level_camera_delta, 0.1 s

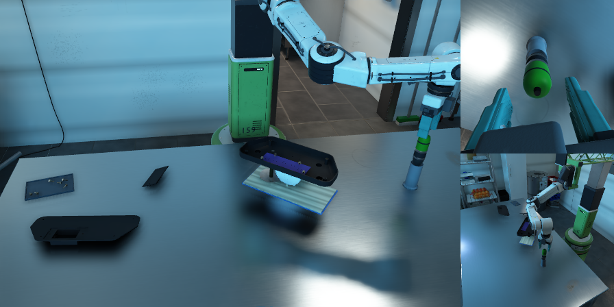R 599 628 1092, 0 100 0, -68 0 -74, 61. Base. Camera 844, 0 55 84, 100 0 0

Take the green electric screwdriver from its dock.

R500529500500500500498 B500500500
